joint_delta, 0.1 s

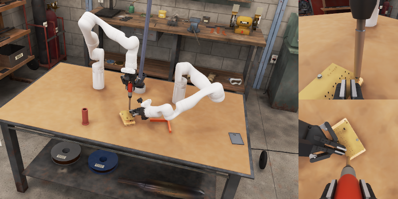R joints 13 40 -65 89 37 75 98, 360 24 225, -1 1 -100, 0 -100 -1, 34. L joints -34 86 -64 103 10 43 103, 391 57 58, -38 -82 -42, -91 42 0, 6. Camera 1915 461 1125, -84 -16 -52, -23 97 8

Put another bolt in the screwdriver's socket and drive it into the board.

R500500500500500500500466 L502500504500502496499502
